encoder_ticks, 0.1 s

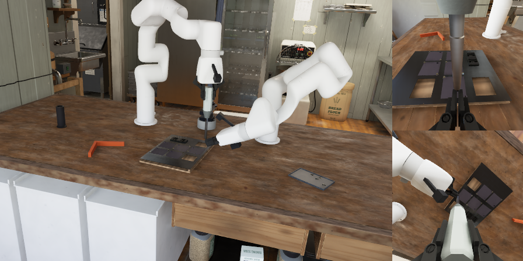R joints 45 6 9 102 0 72 21, 361 80 278, 0 1 -100, 54 -84 -1, 34. L joints 106 -53 -105 154 28 23 -126, 363 108 70, -11 -88 -46, -99 13 0, 2. Camera 1652 373 604, -91 -24 -35, -27 96 5
2559,2111,2151,3211,2042,2865,2291,34,3250,1447,856,3802,2366,2314,620,2

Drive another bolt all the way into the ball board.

2560,2110,2152,3212,2042,2865,2292,0,3250,1447,857,3802,2366,2314,620,0
